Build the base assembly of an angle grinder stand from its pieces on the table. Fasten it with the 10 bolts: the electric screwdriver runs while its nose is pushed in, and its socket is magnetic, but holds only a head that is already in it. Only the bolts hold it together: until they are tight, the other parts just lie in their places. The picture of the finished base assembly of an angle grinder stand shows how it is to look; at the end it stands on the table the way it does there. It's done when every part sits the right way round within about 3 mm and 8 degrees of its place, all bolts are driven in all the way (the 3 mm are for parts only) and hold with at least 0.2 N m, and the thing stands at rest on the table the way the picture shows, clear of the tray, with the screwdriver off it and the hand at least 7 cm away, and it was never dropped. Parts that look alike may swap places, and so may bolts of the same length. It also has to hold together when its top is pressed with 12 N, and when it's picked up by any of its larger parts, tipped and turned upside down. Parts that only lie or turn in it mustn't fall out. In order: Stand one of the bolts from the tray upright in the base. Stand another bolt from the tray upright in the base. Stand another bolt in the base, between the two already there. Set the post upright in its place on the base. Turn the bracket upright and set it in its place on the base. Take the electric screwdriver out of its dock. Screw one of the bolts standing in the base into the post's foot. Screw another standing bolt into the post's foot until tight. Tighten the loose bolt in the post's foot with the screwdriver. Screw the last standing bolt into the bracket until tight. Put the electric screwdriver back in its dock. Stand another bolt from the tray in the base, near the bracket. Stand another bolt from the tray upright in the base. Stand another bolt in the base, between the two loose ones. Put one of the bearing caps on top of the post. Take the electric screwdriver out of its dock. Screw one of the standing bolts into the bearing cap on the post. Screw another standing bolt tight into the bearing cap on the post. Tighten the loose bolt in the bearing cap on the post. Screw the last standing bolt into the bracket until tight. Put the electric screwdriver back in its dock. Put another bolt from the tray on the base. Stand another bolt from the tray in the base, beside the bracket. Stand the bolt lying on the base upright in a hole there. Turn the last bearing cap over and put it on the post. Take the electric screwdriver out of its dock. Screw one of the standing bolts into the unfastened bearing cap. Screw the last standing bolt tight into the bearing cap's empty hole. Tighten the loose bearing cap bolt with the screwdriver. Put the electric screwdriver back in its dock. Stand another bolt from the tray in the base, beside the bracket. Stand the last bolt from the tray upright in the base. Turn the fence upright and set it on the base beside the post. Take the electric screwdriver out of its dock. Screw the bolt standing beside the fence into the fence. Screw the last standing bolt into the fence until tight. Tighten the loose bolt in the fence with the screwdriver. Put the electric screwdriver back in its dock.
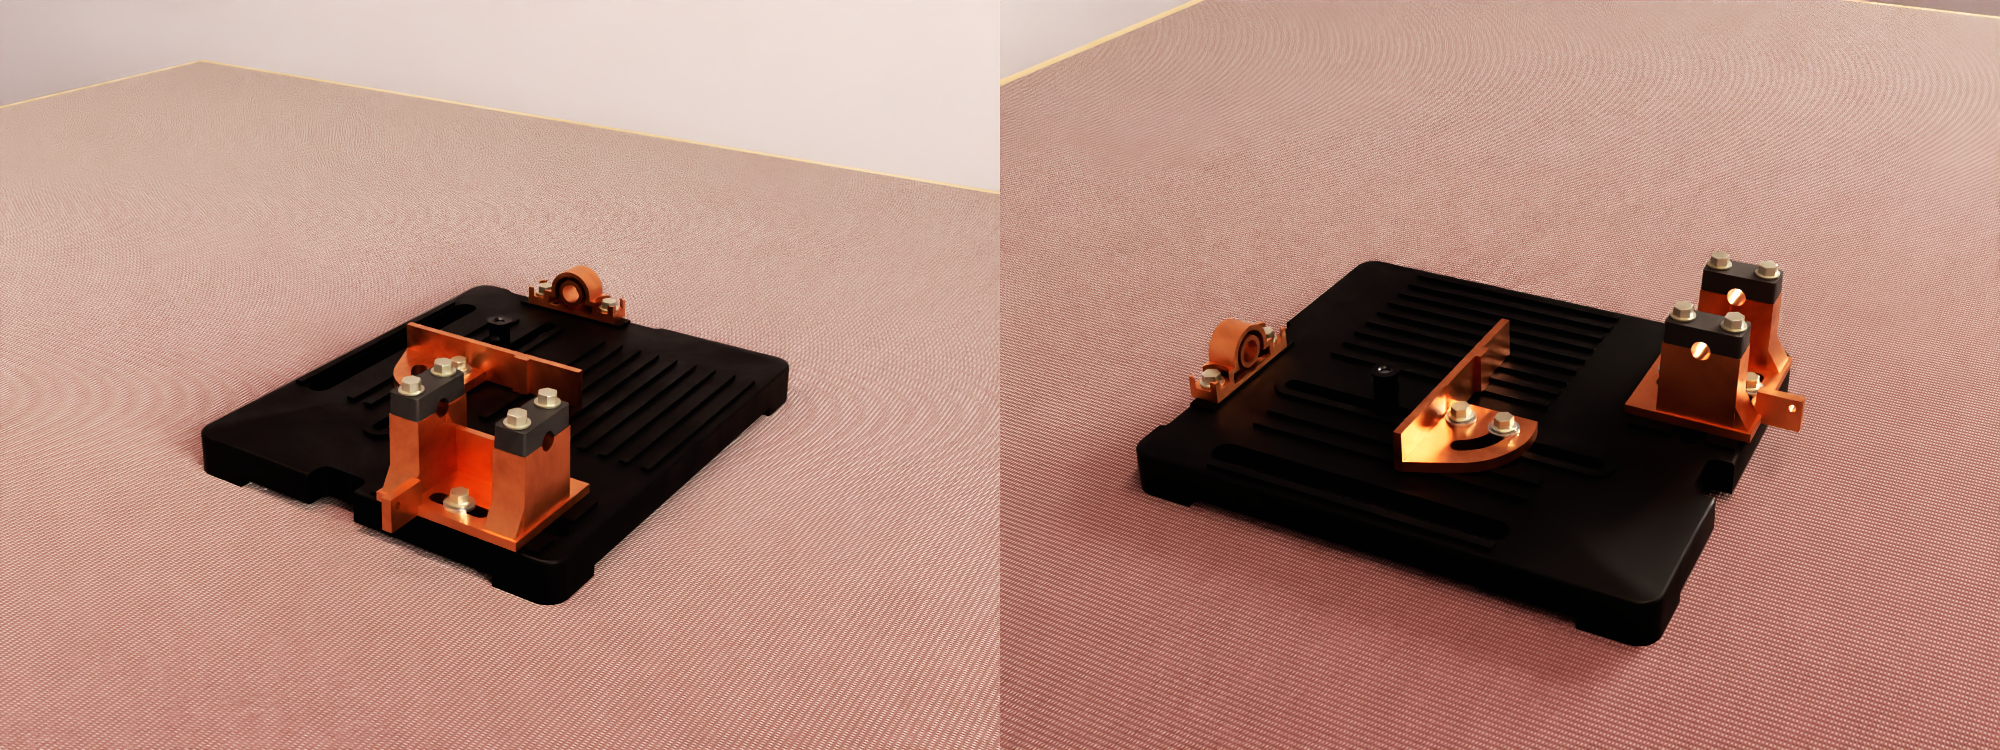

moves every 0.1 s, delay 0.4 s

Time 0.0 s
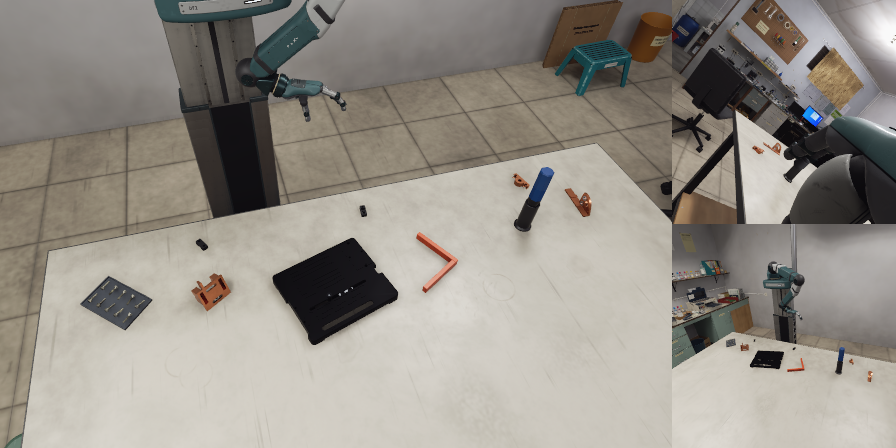C549 R492709540548588499587452489096t515488623i521606624m504606625e503612534

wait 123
Ri499500500m500496500
Ri497500500m500476497
Ri496500500m501449480
Ri495500500m502444456
Rm502464456
Rm501486472
hold
Rm500499494
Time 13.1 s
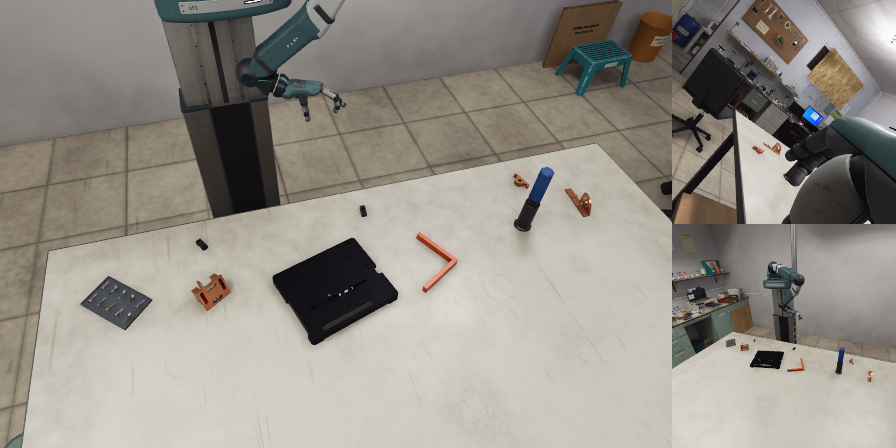C549 R492709540548588499587452489074t515488623i517605624m505549596e503612534

hold
hold
Rm500500499
hold
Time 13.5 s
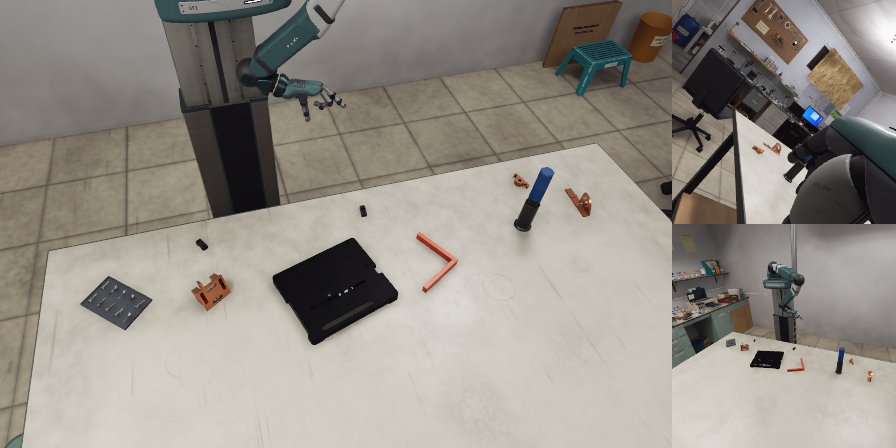C549 R492709540548588499587452489072t515488623i515605624m506544576e503612534

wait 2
R500500499
R501501497500501500500
R503502493500503501500t500502501i500499501
R506503486500505501500
R508504480500508502500t500503501i500497501
R508505475500509502500
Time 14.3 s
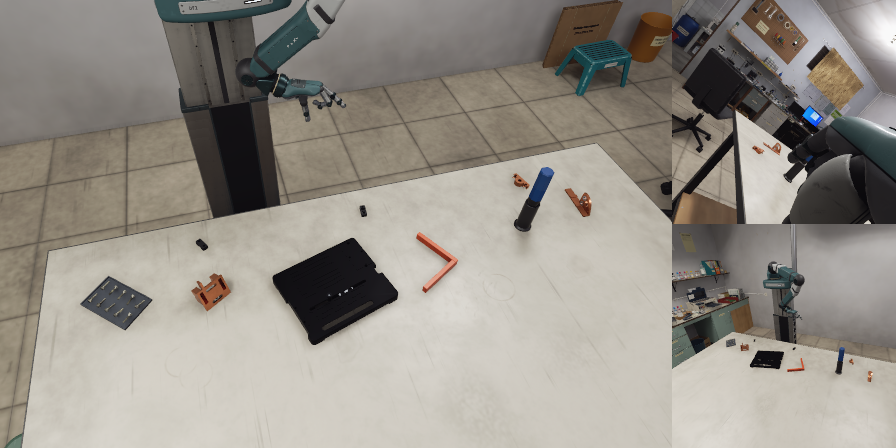C549 R492710539548588499587452489072t515488623i515605624m506544574e503612534

R507506472500510503500t500502501i500498501
R507506470500511503500t500507502i500494502m500500499
R506506469501511503500t500513503i500487503m500500497
R505507469501511503500t500523503i500477503
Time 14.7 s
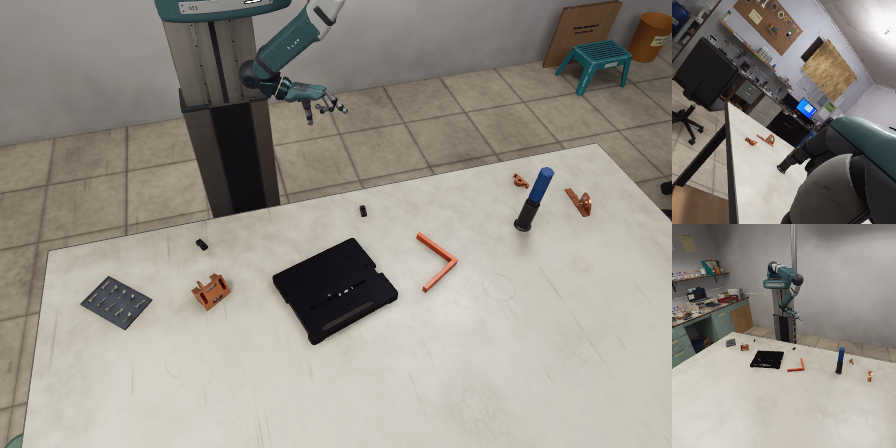C549 R495711532546589494587454480067t515491624i515601625m506544574e502610526

R503507468500510502500t500522502i500479501m500500497
R501506467500510502500t501530499i502472498m500500497
R500506467500510503500t501521498m500500497
R498507467501511503500t501517497i501485497m500500497
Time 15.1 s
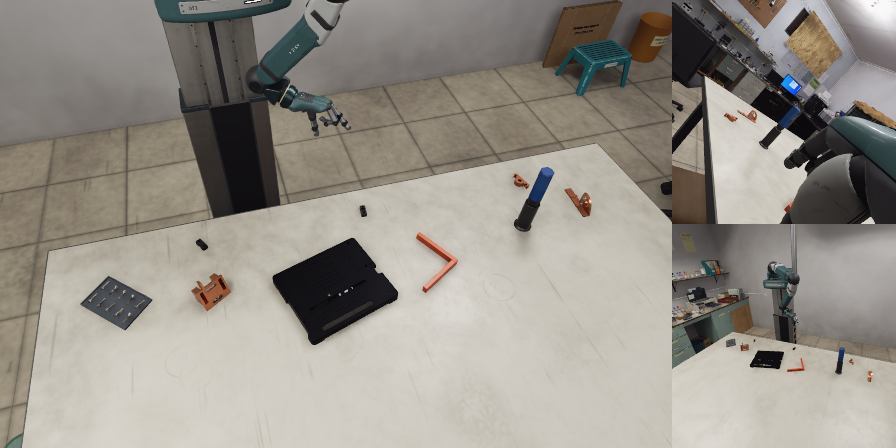C549 R498714521541590490585457468054t515499626i515592628m506544572e500607514

R497507466501511503500t500504498i500498498m500500497
R496506465501511502500t499470498i498531499m501500500
R495505464501510502500t499467499i498534500m500500507
R493505465501510503500m500500507
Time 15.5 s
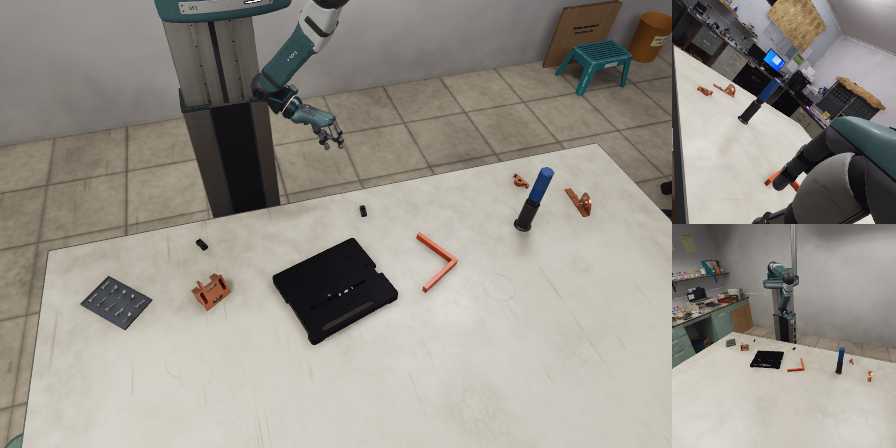C549 R498717506536592484580461455006t516531626i517561626m506544568e496604502

R491504465501510503500t499490499i499508499
R490505465501510502500i500501500m500500502
R489505464501511502500t500503500i500499500
R487505464502511502500t500508500i500494500m500500499
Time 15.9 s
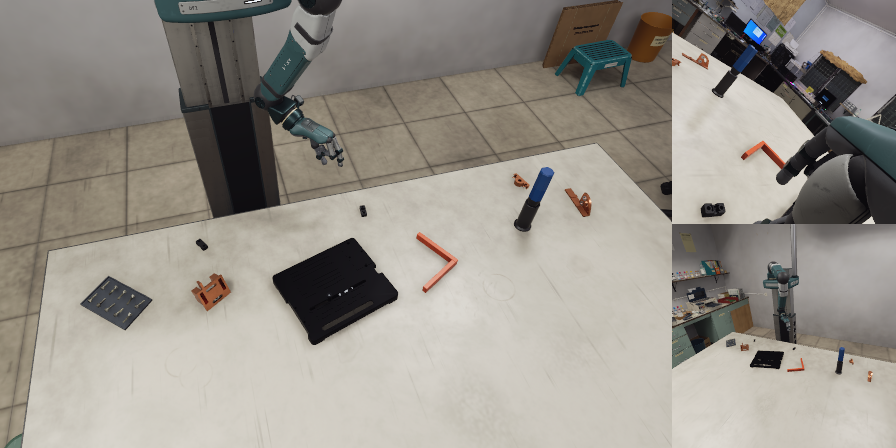C549 R496719493531593481574464444044t516507625i515588626m506543571e489602491

R484505464502511502500t501515500i501487501m500500497
R482506465501510502500t502525497i502476499
R481507466501510502500t502522496i502478498m500500497
R480507466502510502500t502527493i502473494m500500497
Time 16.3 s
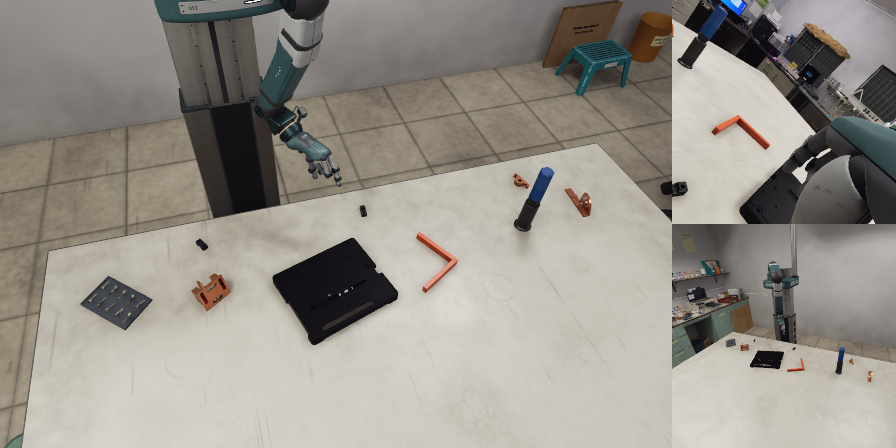C549 R492722479525594479566467433049t515503624i515591626m506543574e481600482

R478507467502511502500t501514495i501486496m500500497
R475507467502511502500t501510496i501489497m500500497
R473506468502511502500t500499500i500501501m500500497
R472505469502510502500t500500499i500499500m500500497
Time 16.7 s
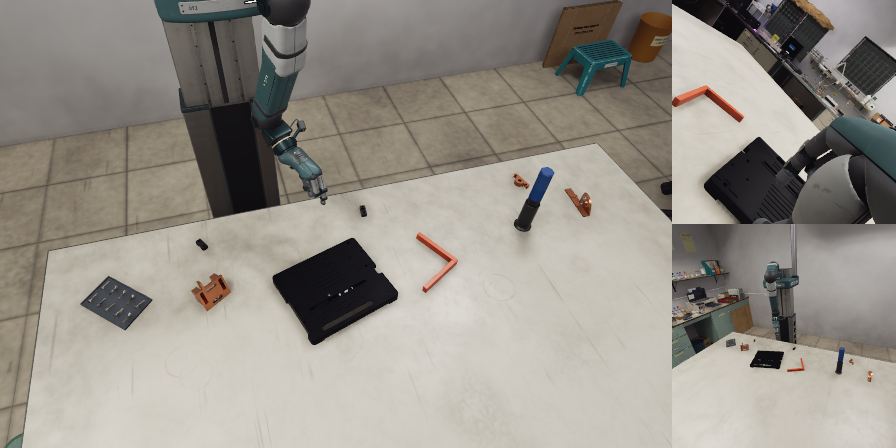C549 R485725465519596478556471423013t517528622i517567624m506544571e472599473

R471505470502510502500t500497501i500503501m500500497
R469506471502511502500t500501499i500498499m500500497
R467506471502511501500t500498501i500502501m500500497
R466506471502511501500t500502499i500498499m500501498
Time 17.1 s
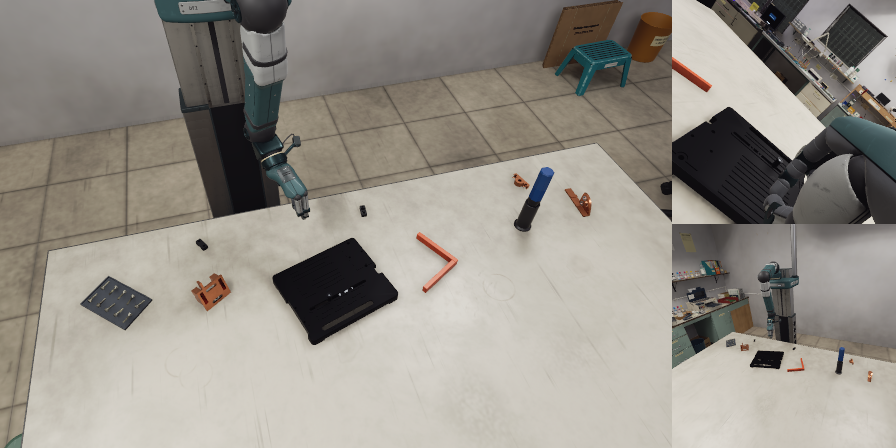C549 R475727452514597478545474414000t518539618i518555622m506544567e461598466

R466506472502510501500t500498501i500502501m500501498
R465506474503510501500t500502499i500498499m500501499
R462506476503510501500t500498501i500502501m500501498
R460506477502510501500t500502499i500498499m500501500
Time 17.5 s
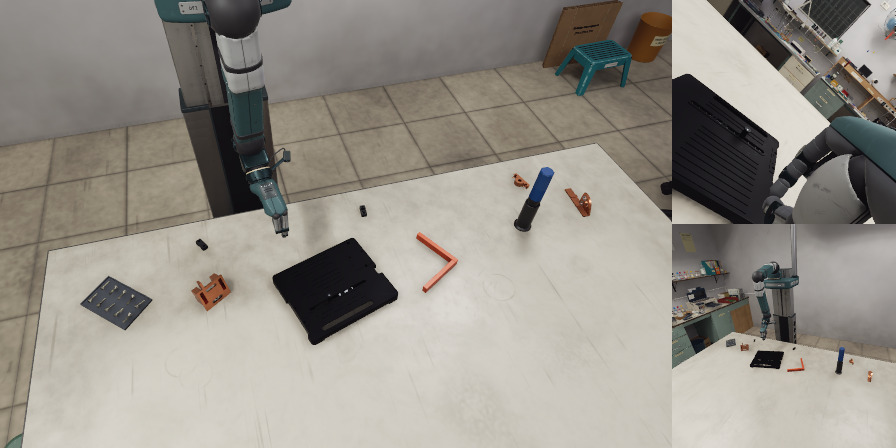C549 R463730440509597480532478408000t518538618i518556622m506544563e449598461

R459506478502510501500t500498501i500502501m500501499
R458506479503511501500t500502499i500498499m500500501
R456505481503511501500t500498501i500502501m500500499
R455505483502511501500t500502499i500498499m500500501
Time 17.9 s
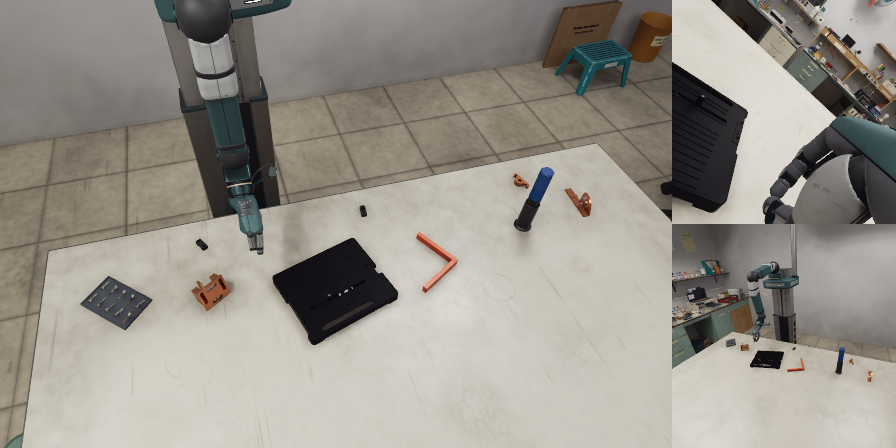C549 R448733430505598482518482403000t518538618i518556622m506545561e437598458

R454506484502510501500t500498501i500502501m500500499
R453506486502510501500t500502499i500498499m500500501
R452506488503511500500t500498501i500502501m500500499
R451507491503511500500t500502499i500498499m500500501
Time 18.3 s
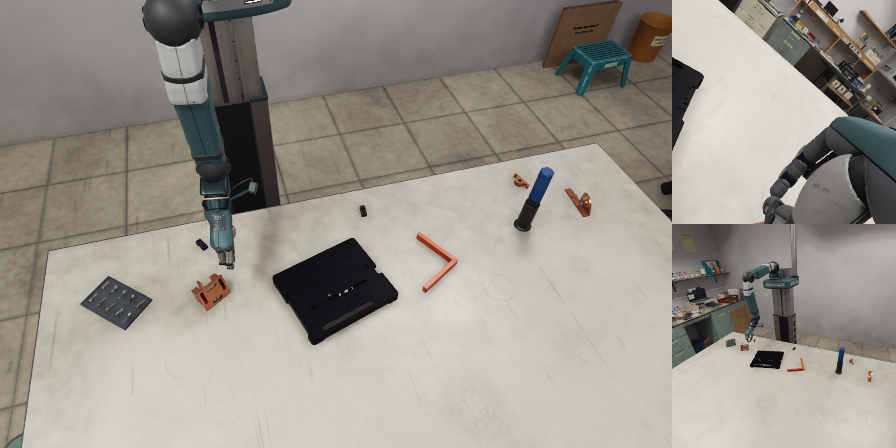C549 R429735421502599486501486401000t518538618i518556622m506546561e424599457

R450507494502510500500t500498501i500502501m500500499
R449506497502510500500t500502499i500498499m500500501
R448505498502511500500t500498500i500502500m500500499
R447506499503511500500t500502499i500498499m500500501
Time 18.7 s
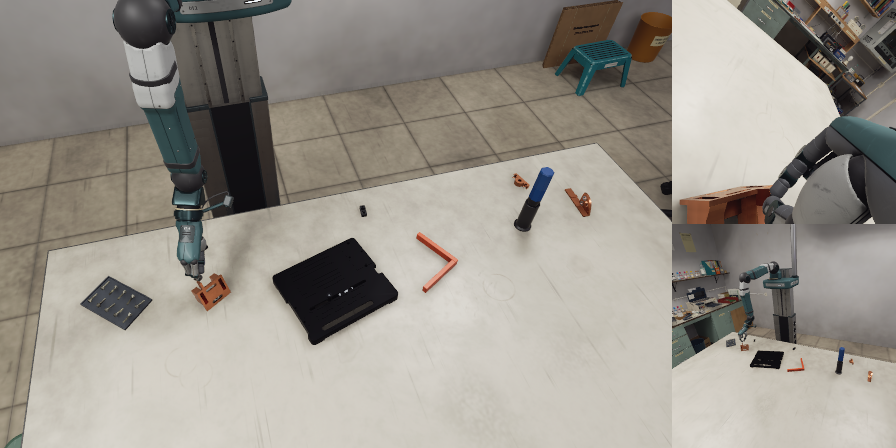C549 R413738416500599489488489401000t518538618i518556622m506546561e411601457

R447507501503510500500t500498501i500502501m500500499
R447507502503510500500t500502500i500498500m500500501
R446505504502510500500t500498501i500502501m500500499
R447505506502510500500t500502499i500498499m500500501
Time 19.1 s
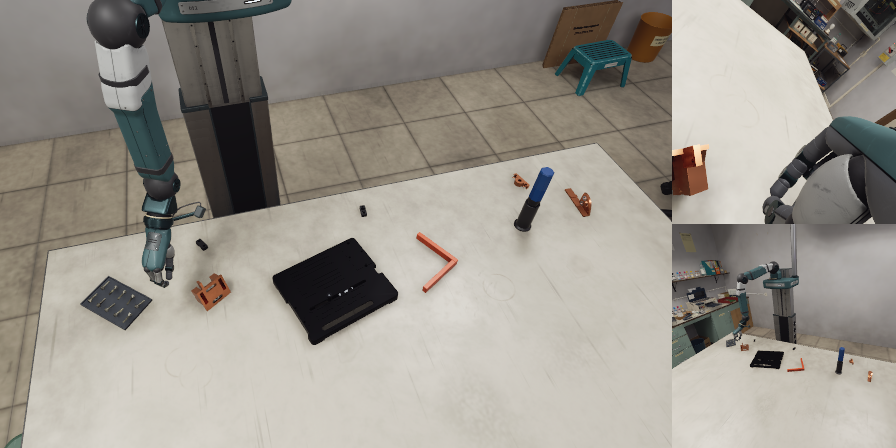C549 R392741415499600493473493404000t518538617i518556622m506546561e399603460

R449506508502510499500t500498500i500502500m500500499
R454506509502509499500t500502499i500498499m500500501
R460504509502508499500t500498501i500502501m500500499
R471502508501506500500t500502499i500498499m500500501
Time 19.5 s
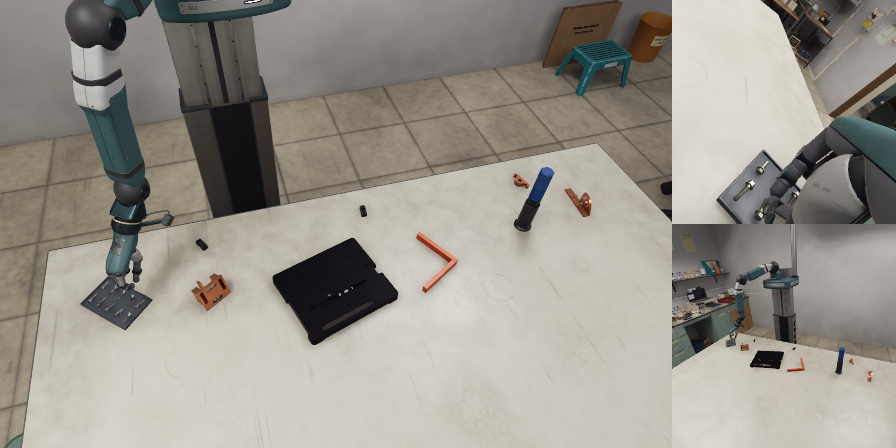C549 R371743416499600497460496409000t518538618i518556622m506545561e387606465

R481501505t501504499i501496499
R491500503500501500500t501505498i501495498
Rt501503499
R499500500500500500500
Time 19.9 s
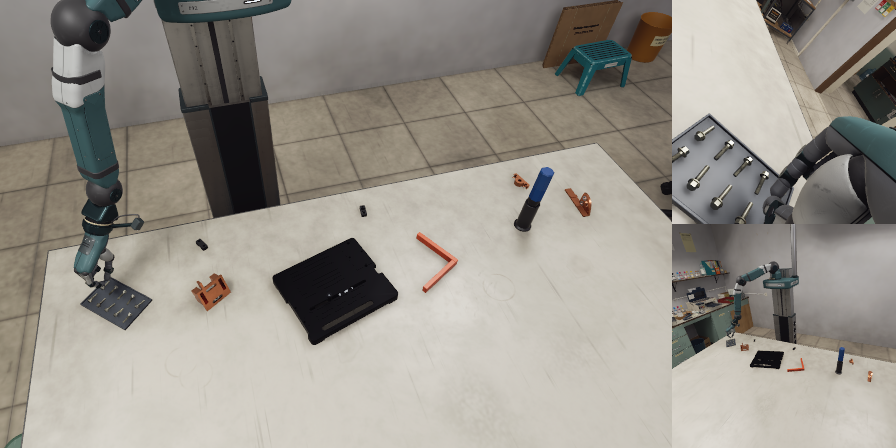C549 R354745419500600500449500414000t518538618i518556622m506545561e379609470

Ri500499500
R500500500
hold
Ri500498499
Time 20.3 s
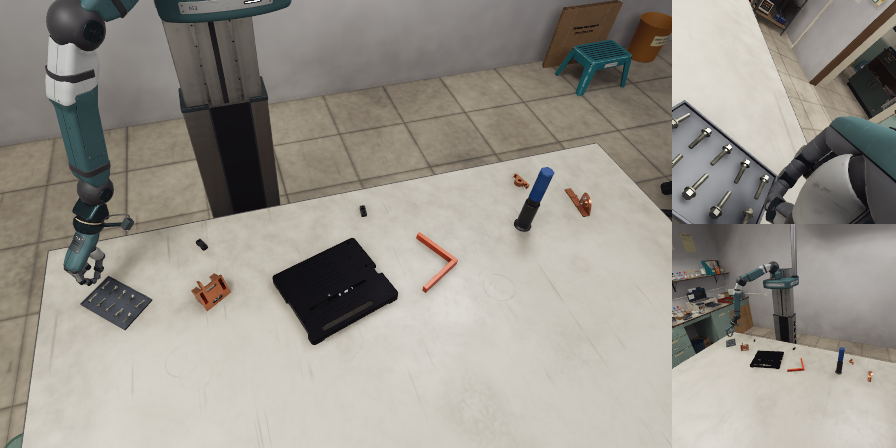C549 R351746420500600500447500415000t518541617i518553621m506545562e378610471

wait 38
R502500500
R506499497500499500500
R513498493500497500500
R524497487500494500500
R534496483500492500500
R542495481500491500500
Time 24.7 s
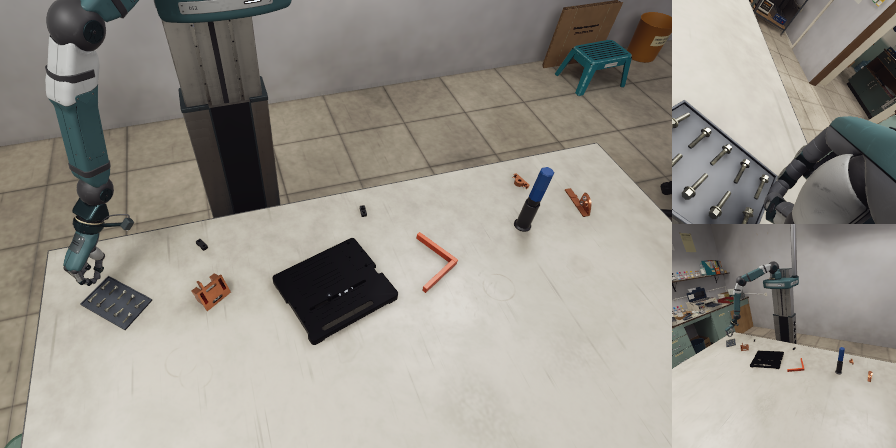C549 R351746420500600500447500415000t519541617i518553621m506545562e379609471

R547494481500490500500
R551494482500489500500
R552494484500489500500
R552494485500489500500
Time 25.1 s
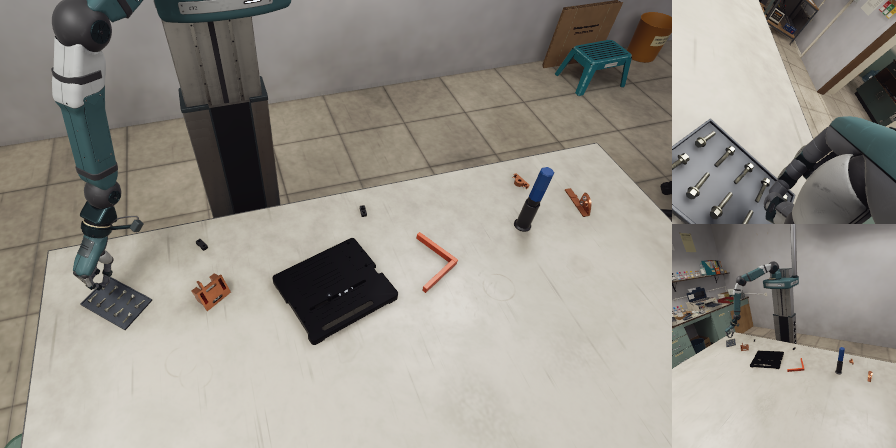C549 R364744414500600500456500410000t519541617i518553621m506545562e385608466

R552494486500490499500
R553494488500490499500
R553493490500489500500
R553494492500489500500
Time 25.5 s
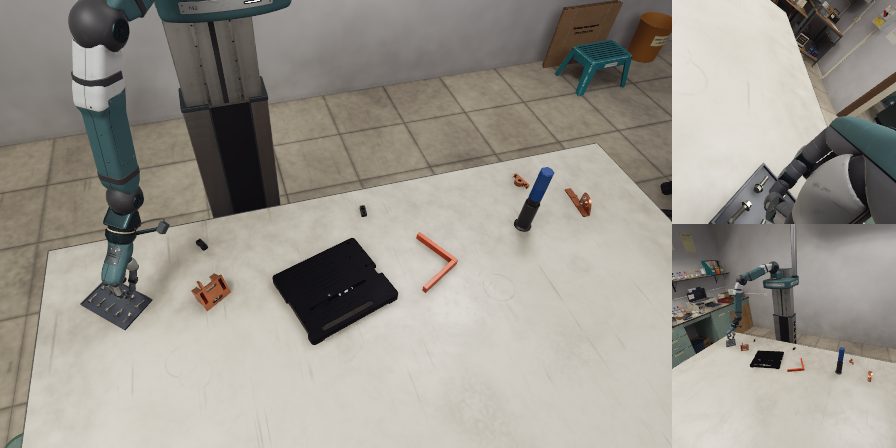C549 R382742408499600500469500405000t519541617i518553621m506545562e397605461

R554496495500489500500
R554498497500489500500
R554500498500489500500
R555502500500490499500
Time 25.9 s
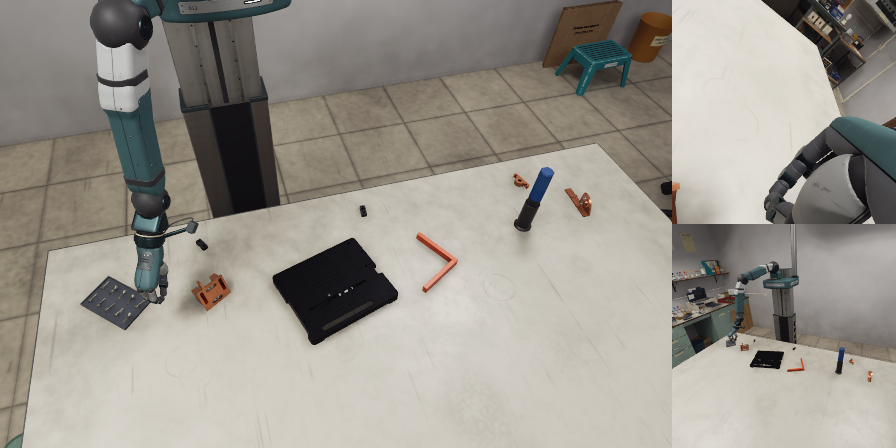C549 R402739403500600500484500401000t519541617i518553621m506545562e409602458

R556503503500490499500
R555504505500489500500
R554504507500489500500
R553505510500489500500
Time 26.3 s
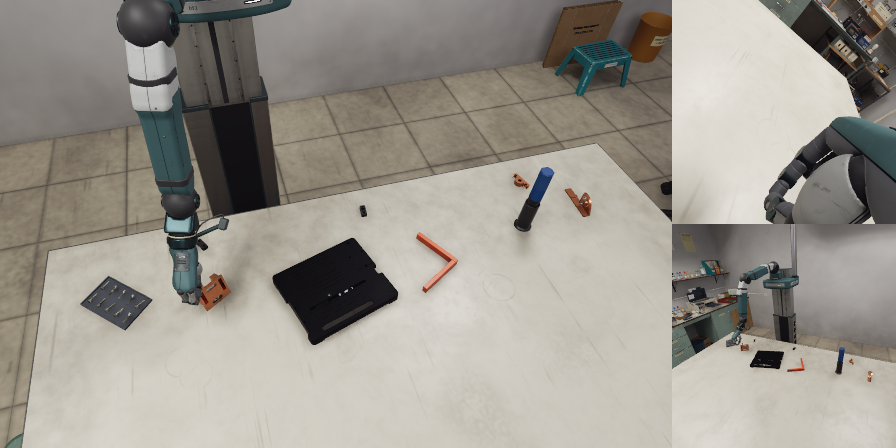C549 R424739402499600500500500400000t519541617i518553621m506545562e422602457

R553505512500489500500
R554506514500489499500
R554505516500489499500
R552505518500489499500
